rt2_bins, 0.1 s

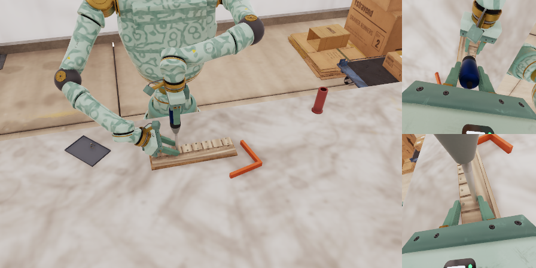R 472 -61 792, -1 81 -59, 100 1 0, 40. L 487 -52 955, 0 -2 -100, -100 -1 0, 37. Base. Camera 1365 -165 1711, -71 16 -69, 22 98 0

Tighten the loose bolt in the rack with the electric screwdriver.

0 128 128 128 128 128 128 254 128 128 127 128 128 128 192 128 128 128
